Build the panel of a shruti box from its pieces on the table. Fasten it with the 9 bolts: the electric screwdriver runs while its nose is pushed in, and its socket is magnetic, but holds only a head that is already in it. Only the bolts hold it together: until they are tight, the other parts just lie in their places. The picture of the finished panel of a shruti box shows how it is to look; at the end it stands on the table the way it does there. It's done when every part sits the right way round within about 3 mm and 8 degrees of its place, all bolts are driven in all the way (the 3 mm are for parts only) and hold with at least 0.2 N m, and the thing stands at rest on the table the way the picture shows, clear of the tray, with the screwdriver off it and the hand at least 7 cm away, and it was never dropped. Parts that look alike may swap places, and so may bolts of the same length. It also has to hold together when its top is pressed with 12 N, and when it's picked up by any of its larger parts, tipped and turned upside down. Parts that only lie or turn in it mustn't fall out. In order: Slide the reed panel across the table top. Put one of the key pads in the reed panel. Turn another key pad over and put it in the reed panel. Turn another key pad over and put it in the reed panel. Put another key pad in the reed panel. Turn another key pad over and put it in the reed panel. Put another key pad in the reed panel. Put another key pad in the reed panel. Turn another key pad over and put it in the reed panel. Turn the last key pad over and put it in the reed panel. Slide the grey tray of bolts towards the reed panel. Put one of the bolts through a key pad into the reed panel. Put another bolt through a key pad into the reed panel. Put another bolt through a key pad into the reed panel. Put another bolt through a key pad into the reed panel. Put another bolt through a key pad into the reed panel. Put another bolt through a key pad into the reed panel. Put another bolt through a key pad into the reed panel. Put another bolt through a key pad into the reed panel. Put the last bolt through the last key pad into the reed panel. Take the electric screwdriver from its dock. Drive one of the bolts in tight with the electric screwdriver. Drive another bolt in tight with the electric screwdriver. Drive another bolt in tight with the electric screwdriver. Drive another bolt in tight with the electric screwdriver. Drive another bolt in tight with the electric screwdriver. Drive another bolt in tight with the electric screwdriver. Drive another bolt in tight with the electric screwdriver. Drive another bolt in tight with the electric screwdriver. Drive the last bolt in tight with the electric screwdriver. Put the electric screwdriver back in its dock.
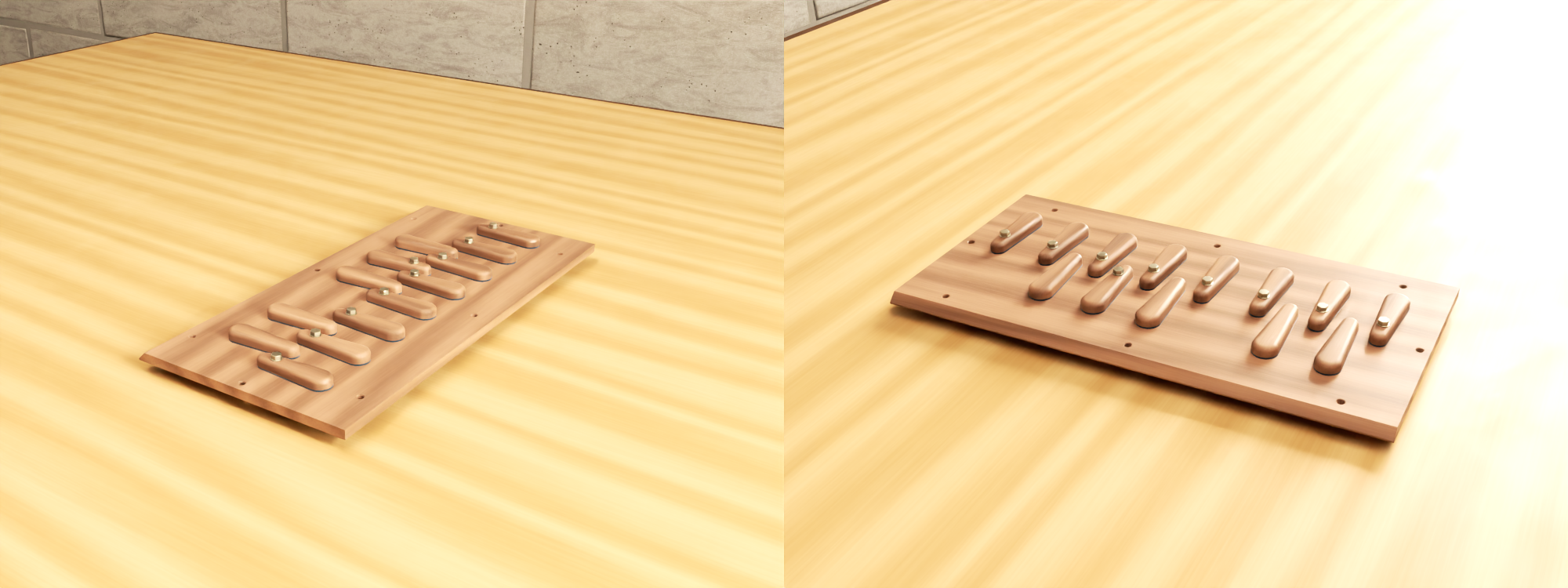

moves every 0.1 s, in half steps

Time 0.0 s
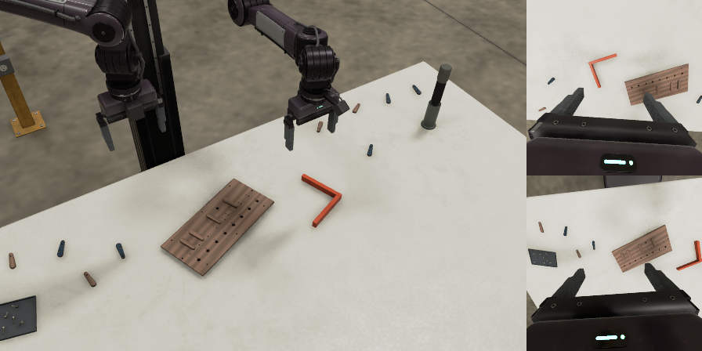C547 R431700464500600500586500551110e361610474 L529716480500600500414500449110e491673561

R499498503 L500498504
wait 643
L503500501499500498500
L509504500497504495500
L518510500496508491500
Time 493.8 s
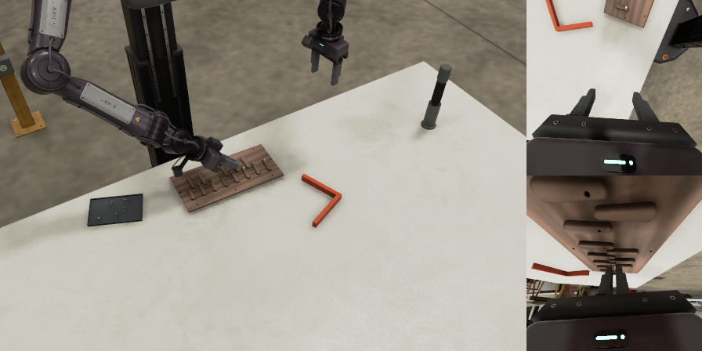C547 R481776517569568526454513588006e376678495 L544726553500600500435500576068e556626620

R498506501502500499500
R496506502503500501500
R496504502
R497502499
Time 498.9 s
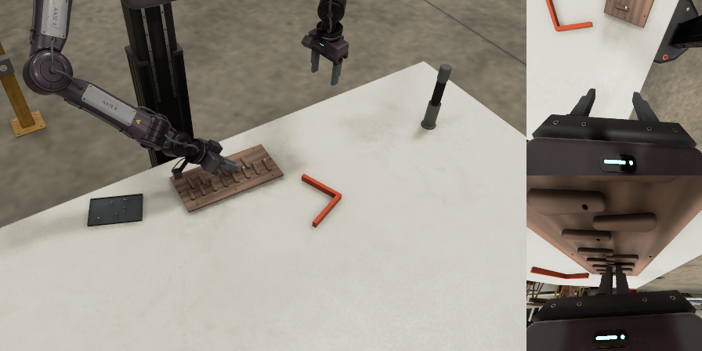C547 R480778517568568526454512588006e377679496 L544726554500600500435500576068e556626620

hold
hold
R498500501
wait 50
R496498502500500500514
R496498502500500500506
hold
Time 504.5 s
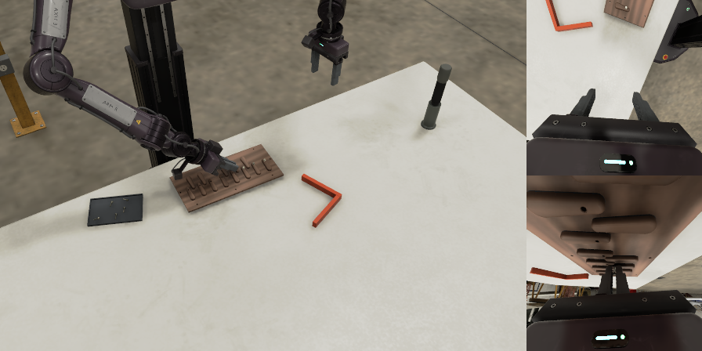C547 R480779517568568526454512588006e377679496 L544726553500600500435500576068e556626620

hold
hold
hold
hold
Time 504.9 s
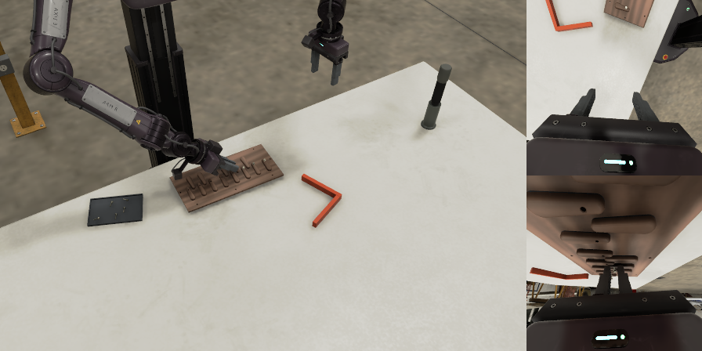C547 R480779517568568526454512588012e377679496 L544726554500600500435500576068e556626620

R498490501
R497476499
R486456494497500504500
R470442488496502511500
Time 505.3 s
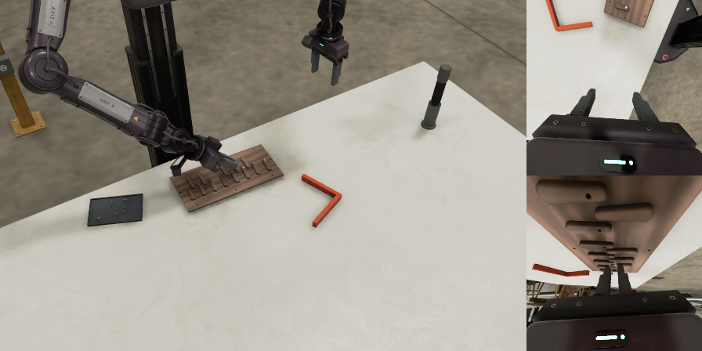C547 R479774516568569526454512588012e374676494 L544726554499600500435500576068e556626620

R445456478493502523500e468450471
R418488464487502537500
R403506456486504545500
R399510456486504545500
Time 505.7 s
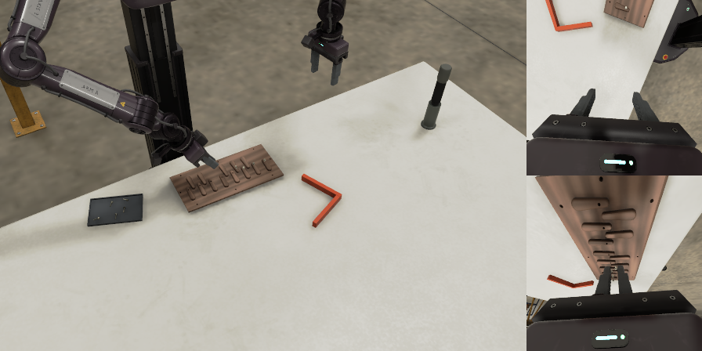C547 R463769509549585518454508588012e368666489 L544726553500600500435500576068e556626620

R398510454484504545500e500466482
R396510455484504545500
R395508453484504545500
R395508453482504546500
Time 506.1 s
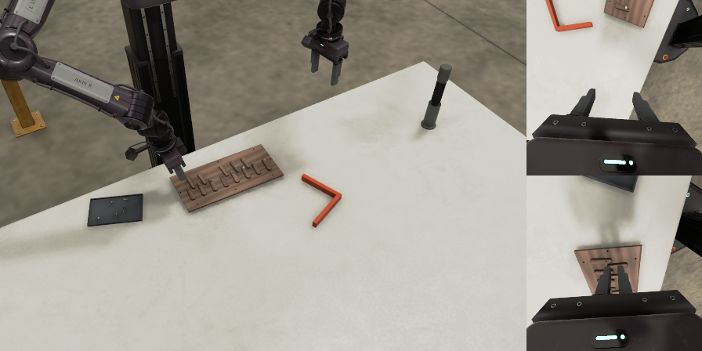C547 R441771498518598506455503589012e366660486 L544726553500600500435500576068e556626620

R395506453482504546500e523488489
R395504453482504546500
R397502452482506546500
R397502452481506544500
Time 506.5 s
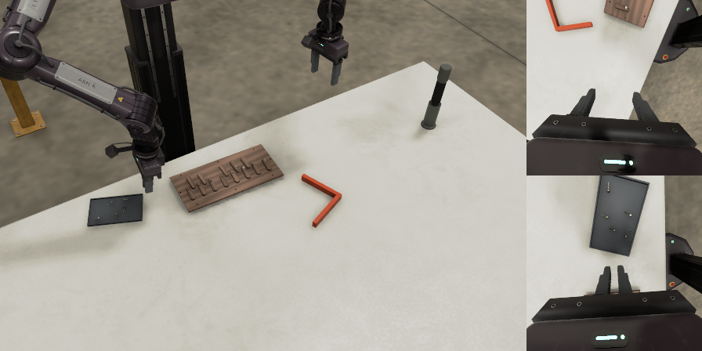C547 R418771488484598492457500591012e370658485 L544726553500600500435500576068e556627620

R395502453481504544500
R394500456481504547500e541512498
R400500457480504545500
R407502458481504543500
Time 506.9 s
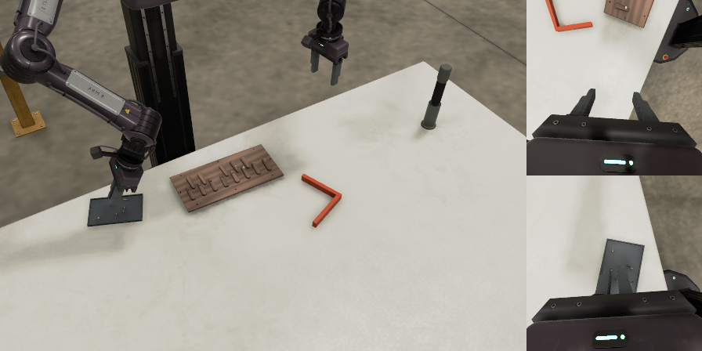C547 R396772477452586480460500592012e377660485 L544726553500600500435500576068e556627620

R428516470486504531500
R457534485493502517500
R480540494497500508500
R495534498
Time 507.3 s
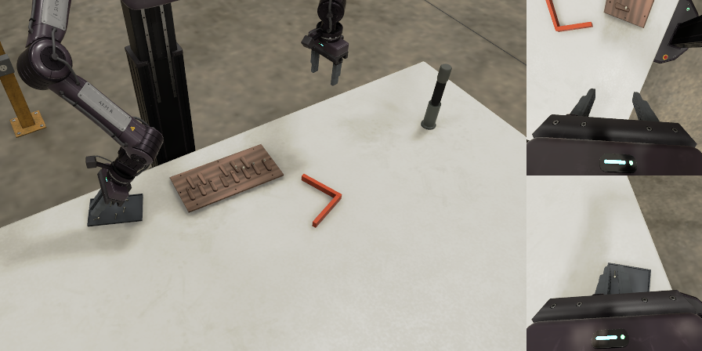C547 R386778472439575475462500592012e383667487 L544725553500600500435500576068e556627620

R498522501
R499508503
hold
hold
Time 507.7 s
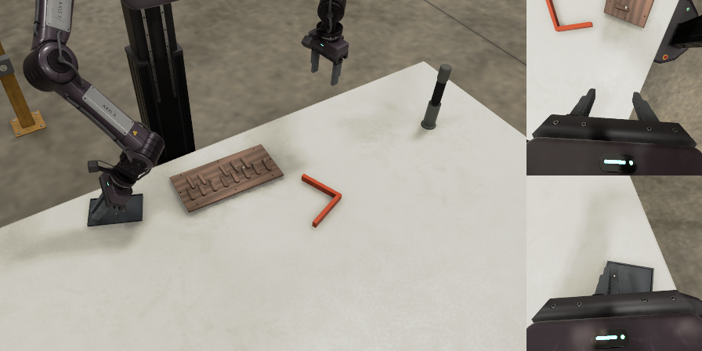C547 R386781473439575475462499592012e384669488 L544726553500600500435500576068e556627620

hold
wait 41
R498502501498502501500
R498506501
R498508501500504500500
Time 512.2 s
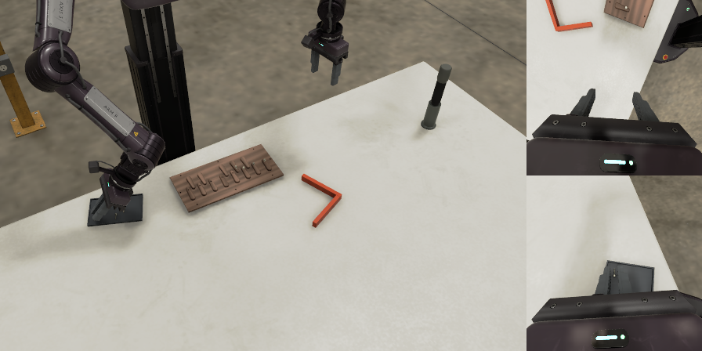C547 R386781473438575475463500593012e385670489 L544726553500600500435500576068e556627620

R500510500499506498500
R500512500499508498500
R498510501500506500500
R498506501
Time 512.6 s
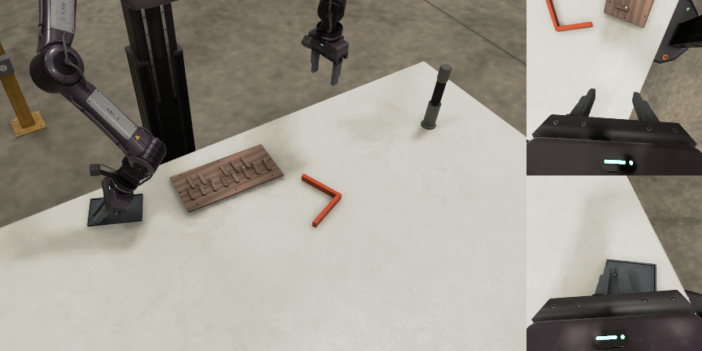C547 R386783472437575478467500594012e386671490 L544725554500600499435500576068e556627620

hold
R499504503501502497488
hold
hold
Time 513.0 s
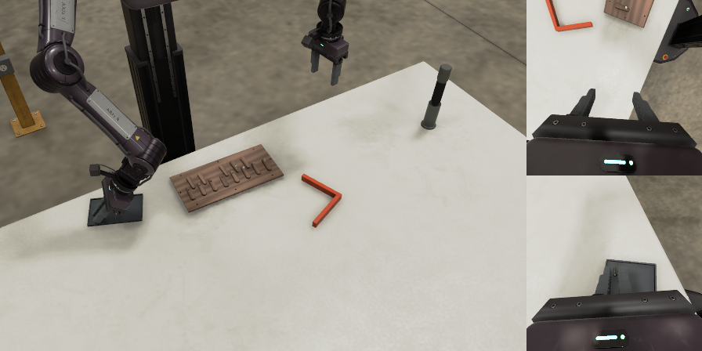C547 R386783472437575479468500595012e386671490 L544726553500600500435500576068e556627620

hold
hold
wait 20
R496498502
R496484502
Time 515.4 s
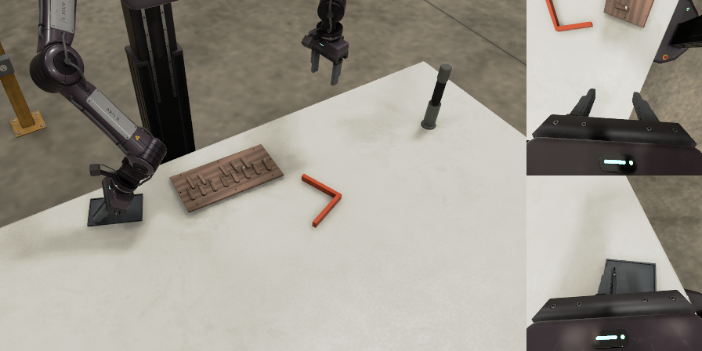C547 R386783473438575479468500595006e386671490 L544726554500600500435500576068e556627620

R504460505501498497500
R520438510503498492500e487452473
R545442520509500482500e491442471
R575470535517498470500
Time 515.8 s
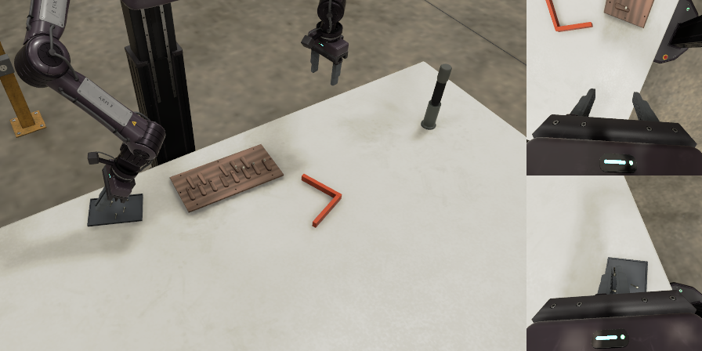C547 R391773475444581481467500594006e382662485 L544725553500600500435500576068e556627620

R597494544519496462500
R605502547521496456500
R607502546520496455500
R605502547519496456500
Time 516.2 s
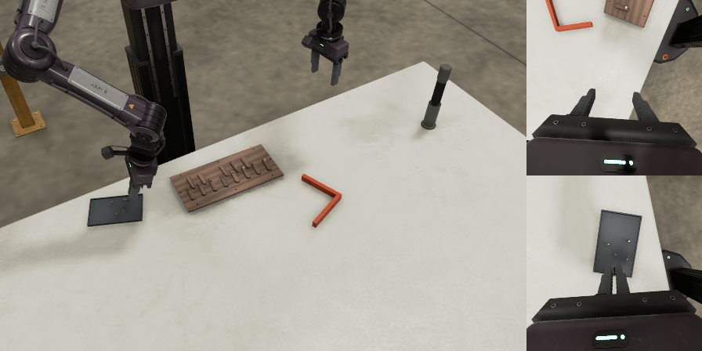C547 R414772485472596493463496593006e377658484 L544726553500600500435500576068e556627620

R605500547519496456500
R605500547518496454500
R605498547518494454500
R605498547518494454500e493514508
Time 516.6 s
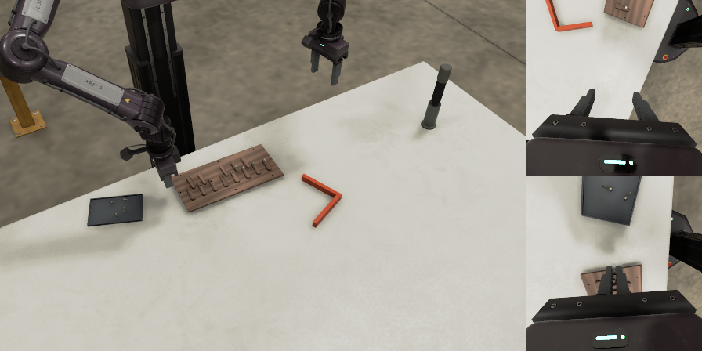C547 R438772495505600506459497591006e372660485 L544726553500600500435500576068e556627620

R607496546518496454500
R607494546515496453500
R607492546515496453500
R604492545515496453500e516532515
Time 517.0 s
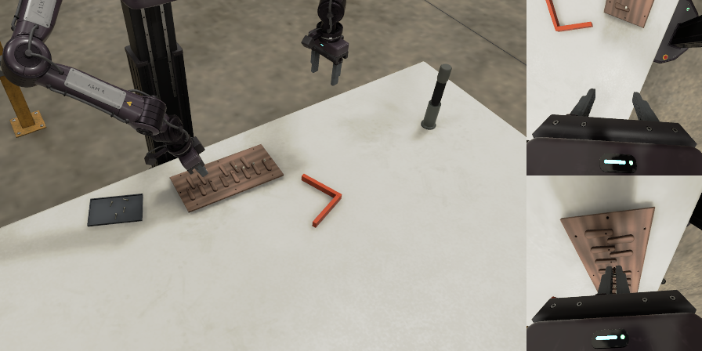C547 R462771505538590519455500589006e373666488 L544726553500600500435500576068e556626620

R590498539511498459500
R566514530509498469500
R538526519506498480500
R515532508
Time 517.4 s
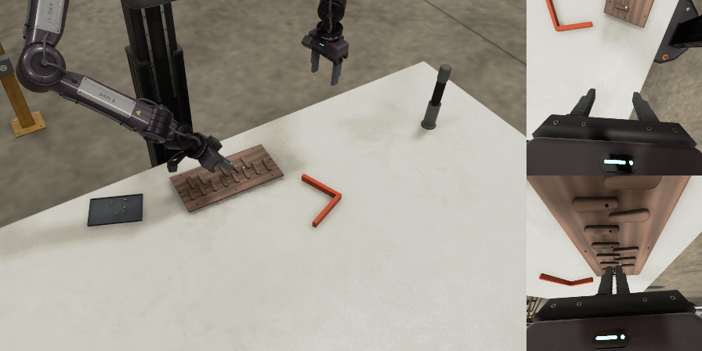C547 R477773512558577526453505588006e377673492 L544726554500600500435500576068e556626620

R502526504
R498512501
hold
R496500500
hold
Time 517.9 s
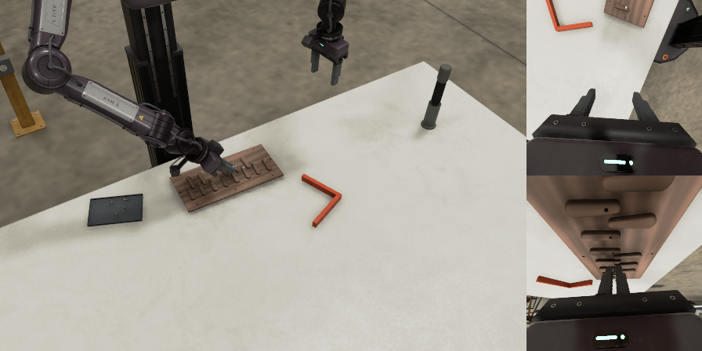C547 R478777512558577526454505588006e379675493 L544726553500600500435500576068e556626620

hold
hold
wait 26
R498502501504500500500
R497506499507500501500
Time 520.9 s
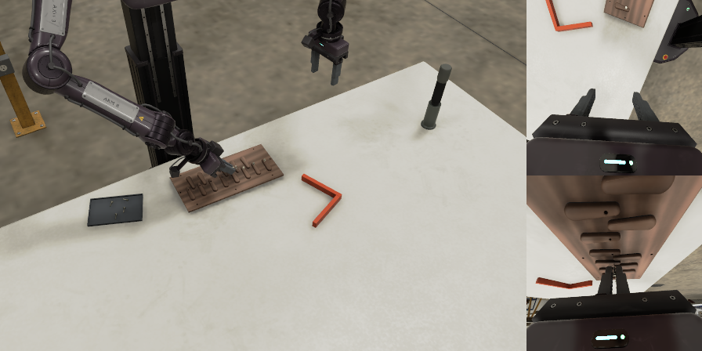C547 R478777512558576528454503589006e379675493 L544726554500600500435500576068e556626620

R497506499
R498504501
R499502503
R498502501
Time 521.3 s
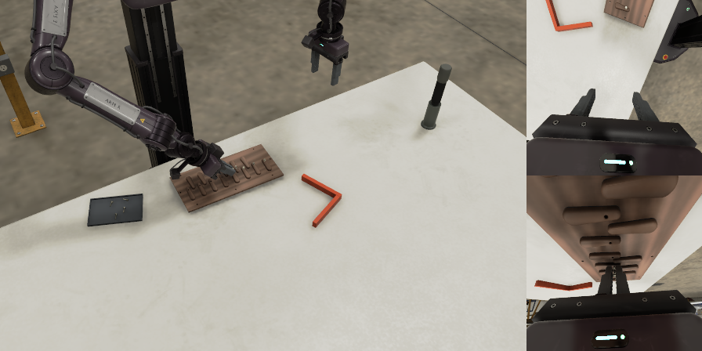C547 R478778512558576529454502589006e380676494 L544726553500600500435500576068e556626620

hold
R497500499
R497502499
hold
R496504500
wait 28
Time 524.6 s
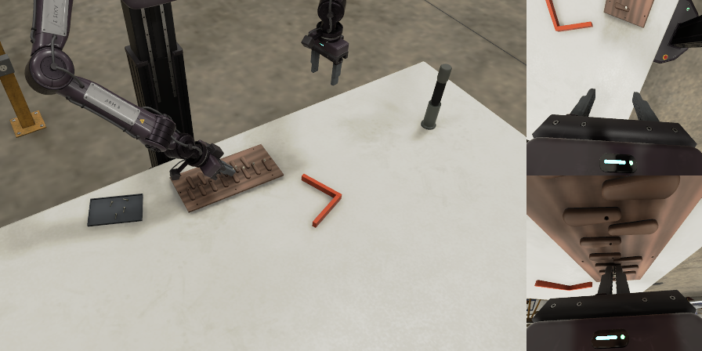C547 R478779512558576529454502589006e380676494 L544726554500600500435500576068e556626620

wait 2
R496502500
R494498501
R494496501
hold
